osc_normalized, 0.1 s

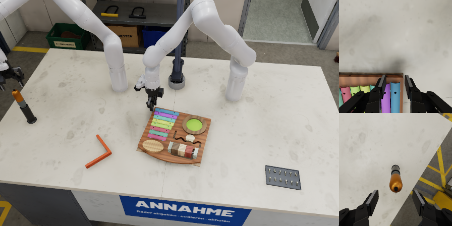R 360 -736 248, 0 0 -100, 45 -90 0, 70. L 231 -105 54, 2 -2 -100, -98 18 -2, 40. Camera 1191 87 1103, -65 -7 -75, -11 99 0

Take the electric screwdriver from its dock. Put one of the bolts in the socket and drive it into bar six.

[0.000, 0.000, 0.000, 0.000, 0.000, 0.000, -0.65, 0.004, -0.006, 0.046, 0.000, 0.000, 0.000, 0.05]
